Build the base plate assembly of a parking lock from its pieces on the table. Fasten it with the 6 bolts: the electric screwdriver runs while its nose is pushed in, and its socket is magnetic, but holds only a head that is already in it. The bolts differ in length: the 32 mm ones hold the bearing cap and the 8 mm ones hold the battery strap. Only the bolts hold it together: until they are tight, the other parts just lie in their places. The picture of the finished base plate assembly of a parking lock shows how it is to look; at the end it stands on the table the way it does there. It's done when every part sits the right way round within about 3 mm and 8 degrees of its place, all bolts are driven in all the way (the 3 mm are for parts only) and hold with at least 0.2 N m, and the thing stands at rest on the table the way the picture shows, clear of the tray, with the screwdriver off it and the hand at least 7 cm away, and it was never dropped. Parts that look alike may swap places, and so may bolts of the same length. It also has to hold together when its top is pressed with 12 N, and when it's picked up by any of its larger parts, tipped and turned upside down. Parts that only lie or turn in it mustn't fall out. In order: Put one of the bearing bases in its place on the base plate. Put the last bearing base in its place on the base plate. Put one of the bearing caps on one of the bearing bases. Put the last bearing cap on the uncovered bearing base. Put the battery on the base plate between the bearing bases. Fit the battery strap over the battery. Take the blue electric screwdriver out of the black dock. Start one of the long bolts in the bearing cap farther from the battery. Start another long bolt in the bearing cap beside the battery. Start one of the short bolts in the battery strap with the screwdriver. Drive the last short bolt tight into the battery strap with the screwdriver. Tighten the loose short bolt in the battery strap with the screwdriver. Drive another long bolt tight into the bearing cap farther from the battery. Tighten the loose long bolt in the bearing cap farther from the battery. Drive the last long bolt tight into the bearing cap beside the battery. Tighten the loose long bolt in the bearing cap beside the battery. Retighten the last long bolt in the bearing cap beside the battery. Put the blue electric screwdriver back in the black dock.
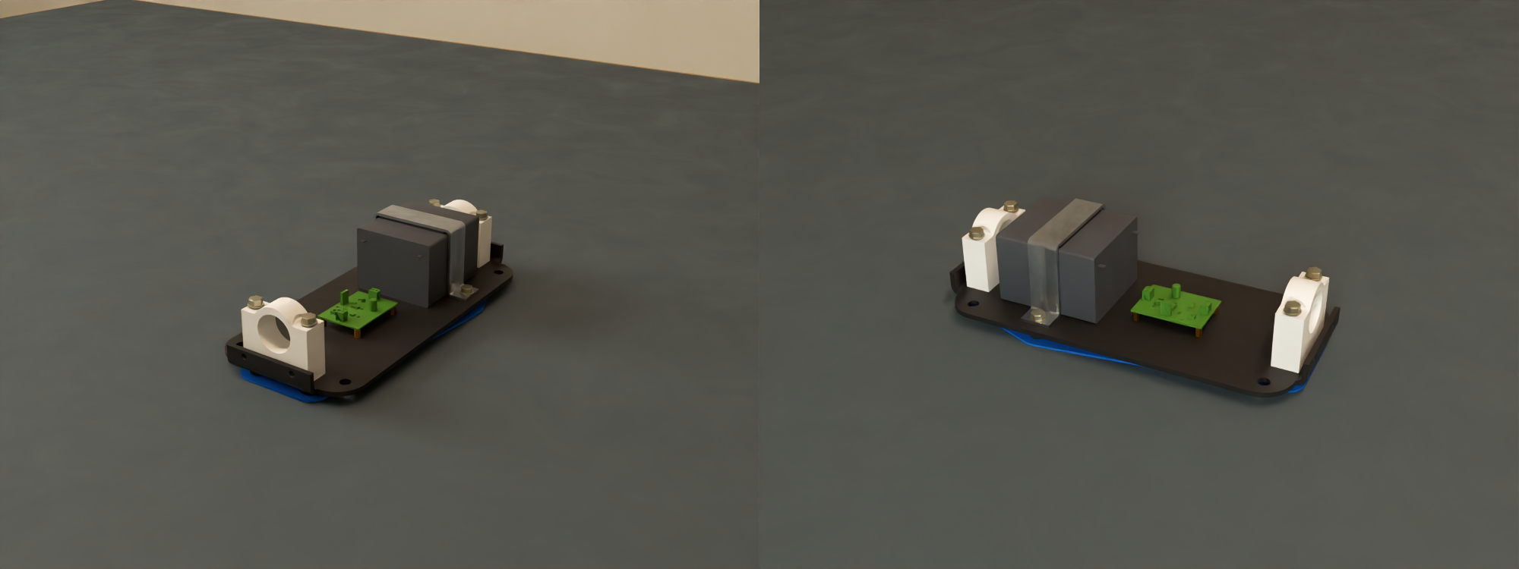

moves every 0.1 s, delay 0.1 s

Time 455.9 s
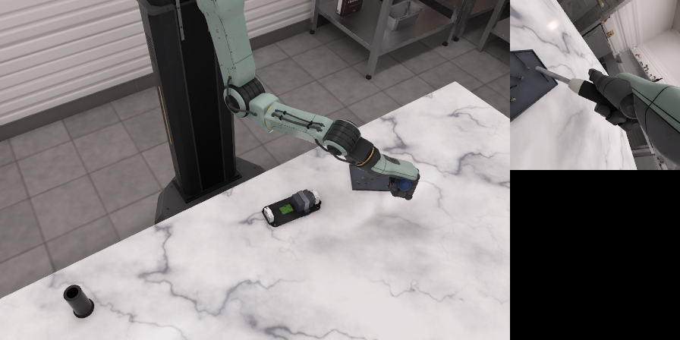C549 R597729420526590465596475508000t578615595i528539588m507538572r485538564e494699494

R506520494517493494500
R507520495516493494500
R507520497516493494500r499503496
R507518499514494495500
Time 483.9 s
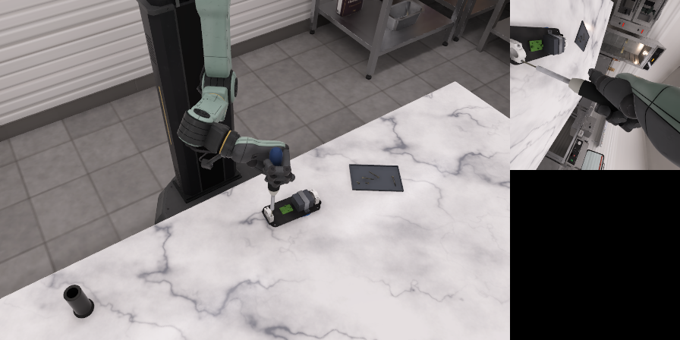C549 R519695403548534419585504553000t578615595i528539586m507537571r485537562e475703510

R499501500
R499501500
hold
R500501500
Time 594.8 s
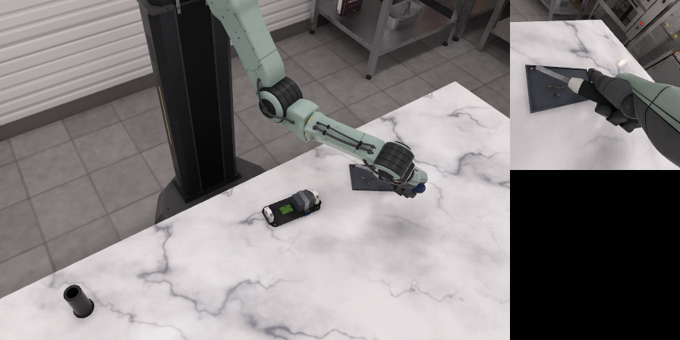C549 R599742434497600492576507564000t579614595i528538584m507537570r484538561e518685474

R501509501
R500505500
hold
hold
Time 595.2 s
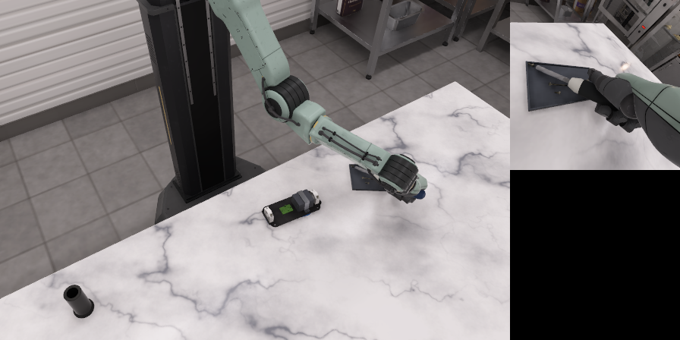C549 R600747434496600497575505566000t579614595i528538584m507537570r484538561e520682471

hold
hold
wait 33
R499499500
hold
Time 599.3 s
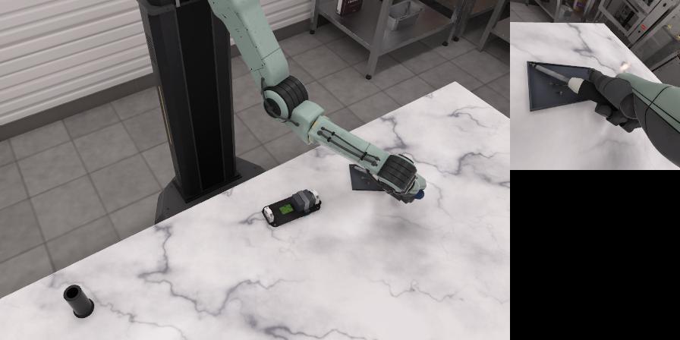C549 R599747435496600497575505566000t579614595i528538584m507537570r484538561e520683471

R498499503
R497500503i500500495
hold
hold
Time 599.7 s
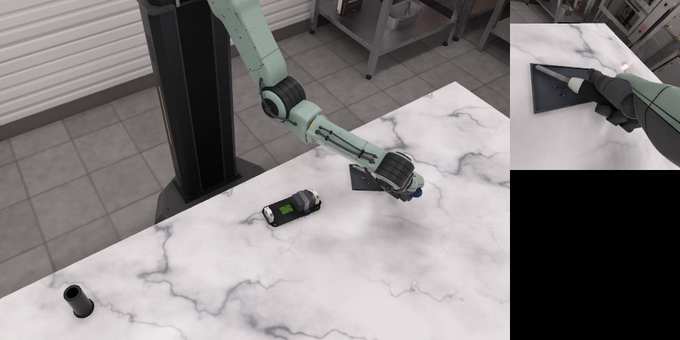C549 R598747436496600496575506566000t579614595i528538584m507537570r484538561e519684473

R498499500497501502500
R495499499493503507500
R494498498491505510500
R494498497490505511500
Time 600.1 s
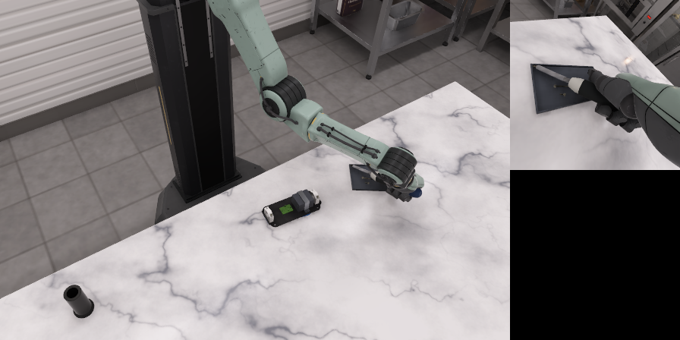C549 R597747435488599491576515563000t579614595i528539584m507537570r484538560e519684474

R494497498489505511500
R494496499489505512500
R495497499492503509500
hold
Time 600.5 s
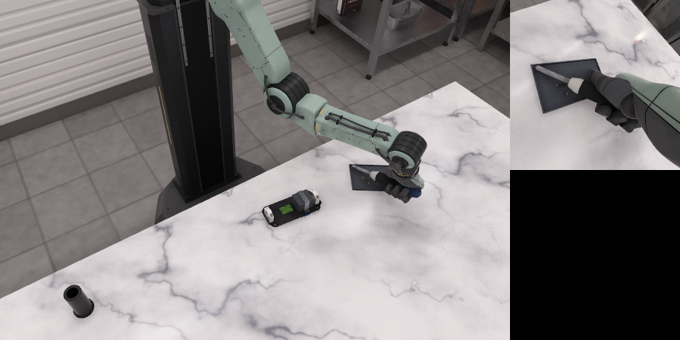C549 R594746433470593479577537553000t579614595i528538584m506537570r484538560e522684478

R501498500
R503499498
R504499495
R505499494
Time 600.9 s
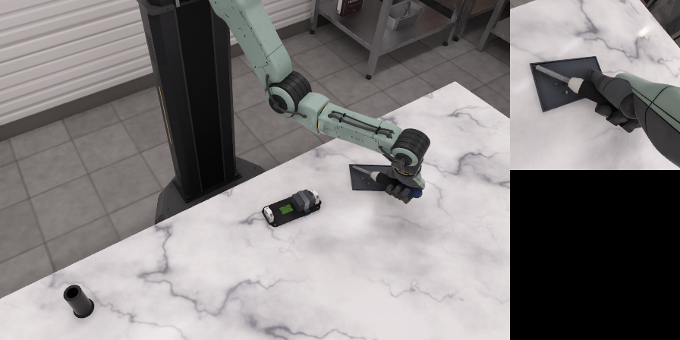C549 R594746432469592477576539552000t579614595i528538584m506537570r484538560e523684478

R504498495
hold
hold
hold
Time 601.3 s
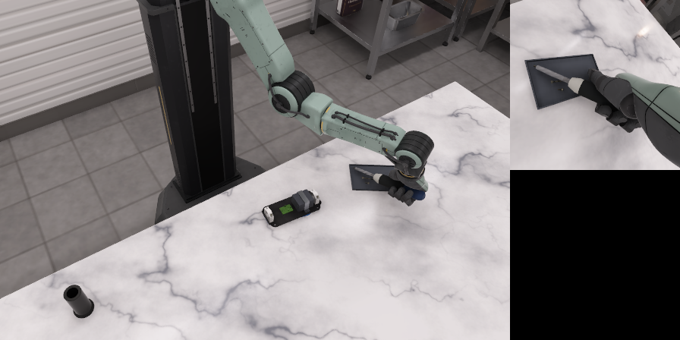C549 R595745431469592477576539552000t579614595i528539584m506537570r484538560e525682476

R501499500
hold
hold
hold
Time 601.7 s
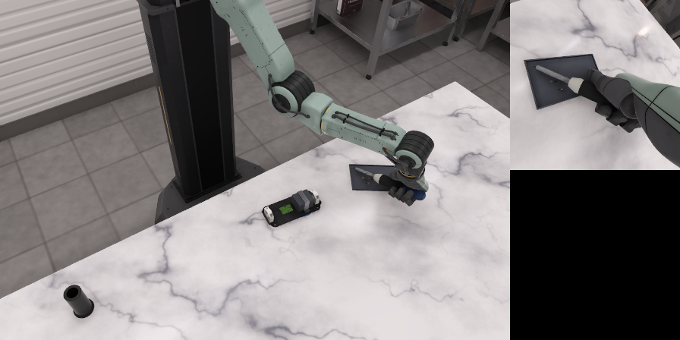C549 R596745431469592477576539552000t579614595i528539584m506537570r484538560e525682476

hold
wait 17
R500494500
R500483500
R500471501499499498500
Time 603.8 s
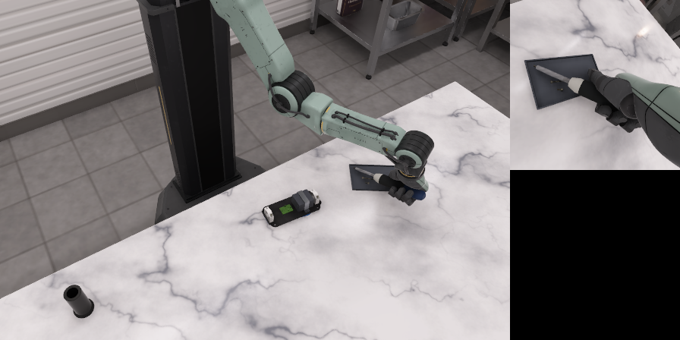C549 R596745431469592477576539552000t579614595i528539584m506537570r484538560e525682476

R499464503496497494500
R497462504494496490500
R489466501493494488500
R481472497493493488500
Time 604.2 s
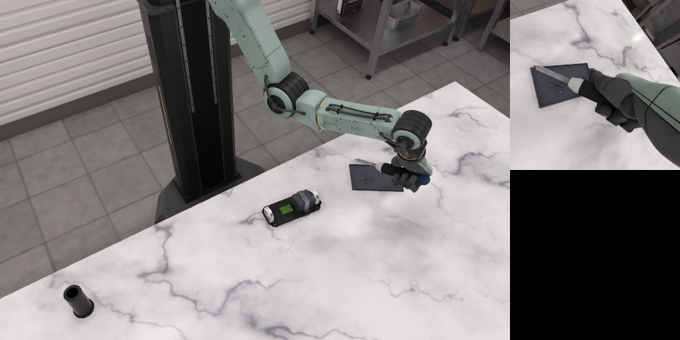C549 R596730431479593470578535553000t579614595i528539584m506537570r484538560e521686479

R478475496492493487500
R478476497492493486500
R478477499492493486500
R478478500491493487500
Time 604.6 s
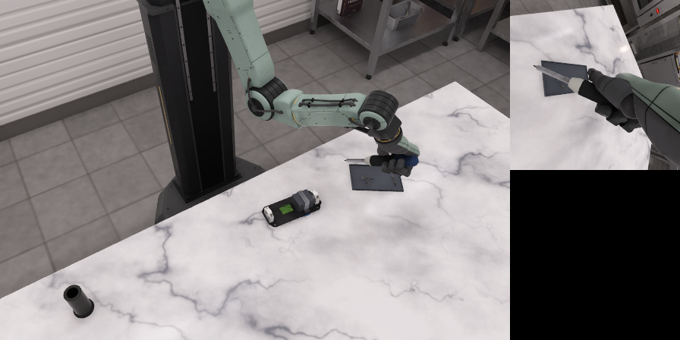C549 R588719430502590457578525557000t579614595i528538584m506537570r484538560e508694485

R477480501491493487500
R476482502492493486500
R475483501492493486500
R473483501491493486500
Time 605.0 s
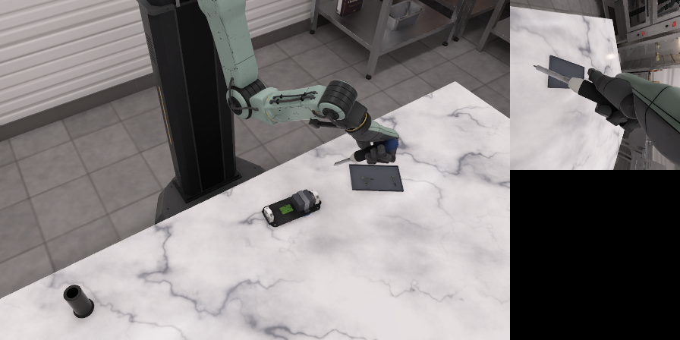C549 R579709430526581447576517563000t579614595i528538584m507537570r484538560e494699493

R470484502491493486500
R469485503492493486500
R468487503492493486500
R466489503491493487500
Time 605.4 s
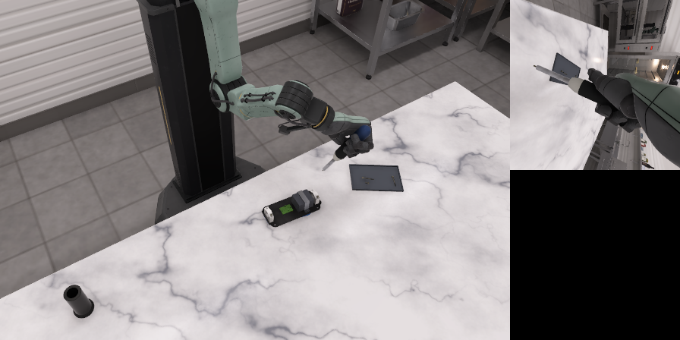C549 R567701431549564441571510569000t579614595i528538584m507537570r484538560e481703504

R463492502492493487500
R462496500492494487500
R463503496493495489500
R465512494494496491500
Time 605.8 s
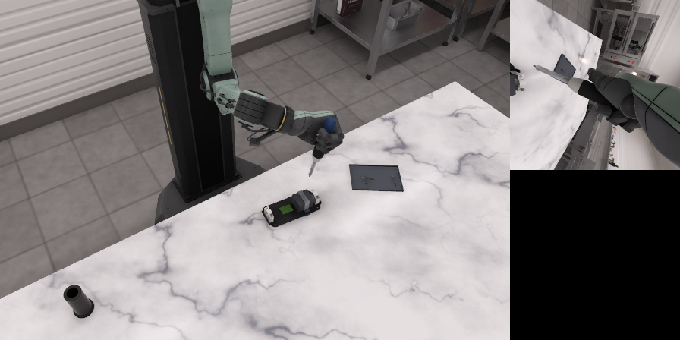C549 R551696432567543440565505576000t579614595i528538584m507537570r484538560e474703516

R477518495497497495500
R491520498
R499515499
hold
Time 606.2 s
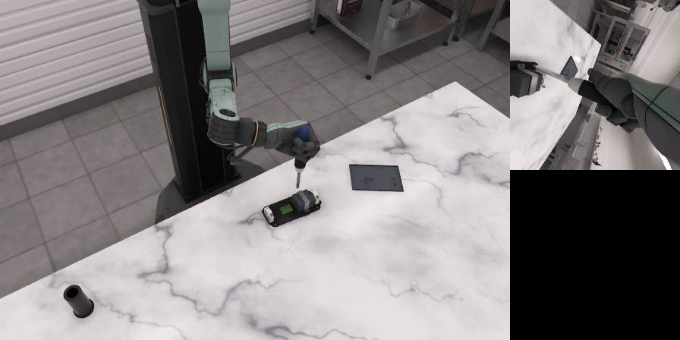C549 R541702430574533441562504579000t579614595i528538584m507537570r484538560e474703521

hold
hold
hold
R500500501
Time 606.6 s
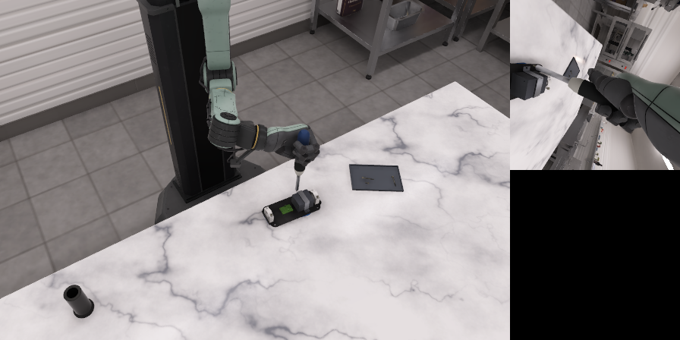C549 R541704430573533441562504578000t579614595i528538584m507537570r484538560e474703521

hold
hold
hold
hold
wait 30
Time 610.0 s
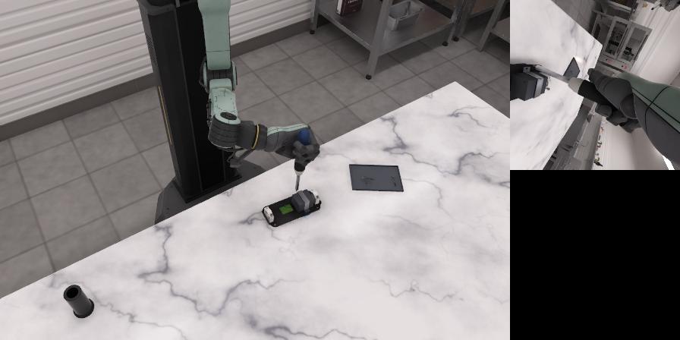C549 R541704430573534441562504578000t579614595i528538584m507537570r484538560e474703521

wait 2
R500501497
R501503494
R501504494
R500504496
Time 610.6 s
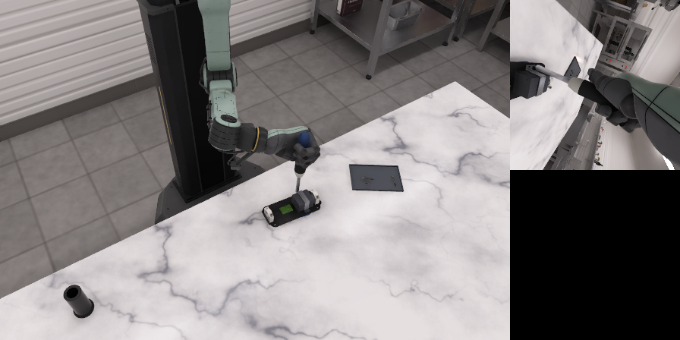C549 R542705428573534441562504578000t579614595i528538584m507537570r484538560e474703520

hold
hold
R500499500
hold
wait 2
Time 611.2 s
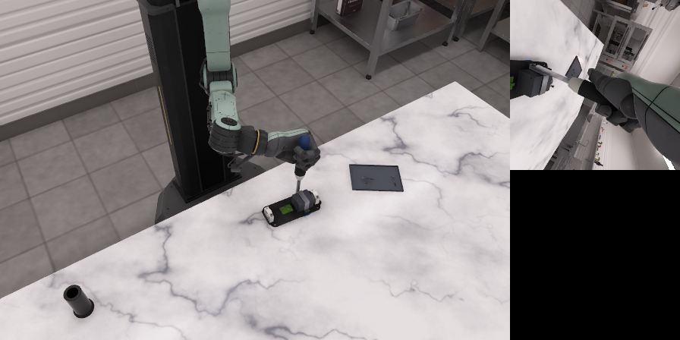C549 R542706428573534441562504578000t579614595i528538584m507537570r484538560e474703519

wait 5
R500500500
R500501500
R500501500
R500501500
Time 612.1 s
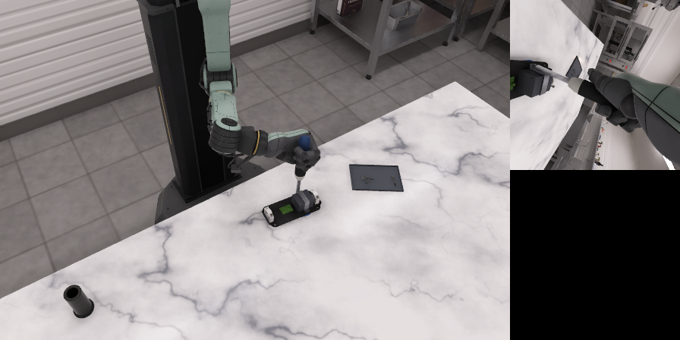C549 R542707428573534441562504578000t579614595i528538584m507537570r484538560e475703519

hold
R500501501
hold
R501500500
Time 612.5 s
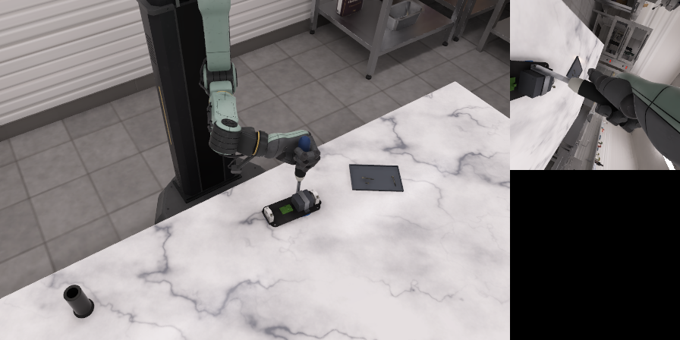C549 R542707428573534441562504578000t579614595i528538584m507537570r484538560e474703520

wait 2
R499500500
hold
R500500500
hold
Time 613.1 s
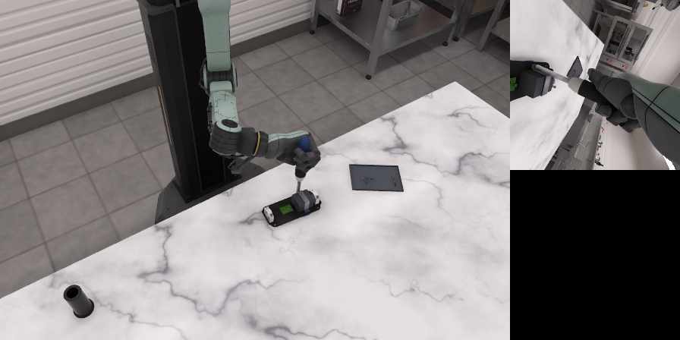C549 R542708427573534441562504578000t579614595i528538584m507537570r484538560e474703520

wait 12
R500500500
R500501500
R500502500
R500502499
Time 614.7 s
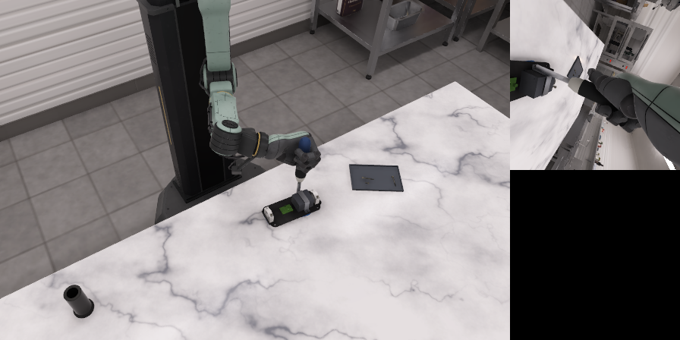C549 R542708427573534441562504578000t579614595i528538584m507537570r484538560e474703519

R501503499500500501500
R501504499
R501505499
hold
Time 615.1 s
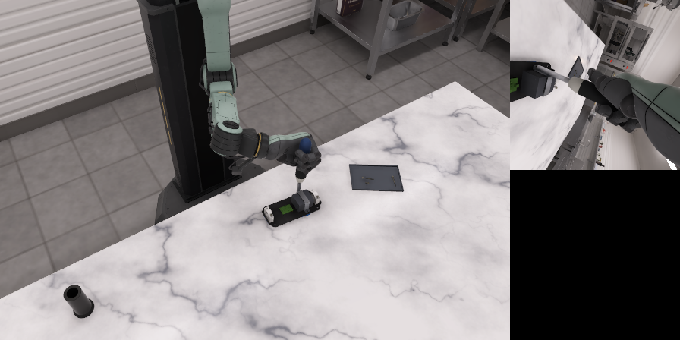C549 R543709427573535441562504578000t579614595i528538584m506537570r484538560e474703519

hold
hold
hold
R501502500
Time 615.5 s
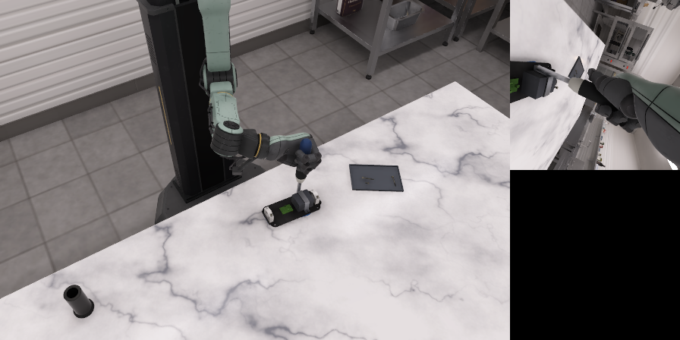C549 R543709427573535441562504578000t579614595i528538584m506537570r484538560e474703519

hold
R500502501
R499502500
hold
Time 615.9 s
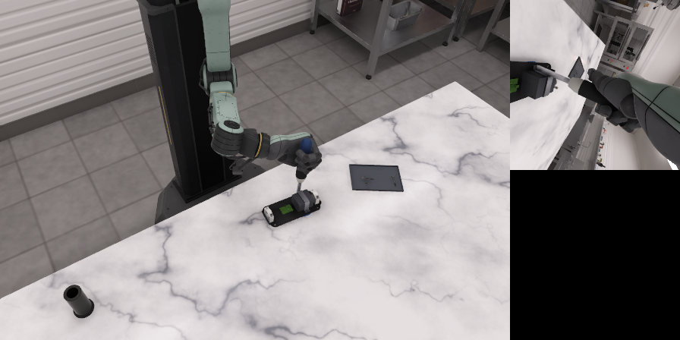C549 R543709427573535441562504578000t579614595i528538584m506537570r484538560e474703519

R499502499
hold
R500502499
hold
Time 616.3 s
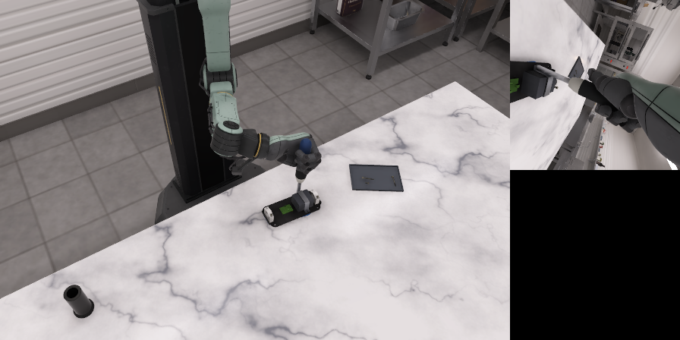C549 R543709427573535441562504578000t579614595i528538584m506537570r484538560e474703519

R501502499
R501502500
R501502500
R500502500
